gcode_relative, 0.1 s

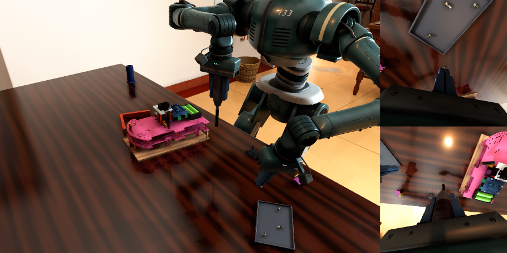R 433 82 244, 0 0 -100, 34 -94 0, 31. L 465 309 66, 14 -36 -92, 88 -38 28, 2. Base. Camera 1024 696 634, -53 -68 -51, -79 62 0

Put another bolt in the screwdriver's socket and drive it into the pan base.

T1 G91 G1 X0.0 Y0.0 Z0.0 A0.0 B0.0 C0.0 S0.2
T2 G91 G1 X-2.3 Y-10.5 Z1.4 A-1.1 B-4.7 C-6.1 S0.3
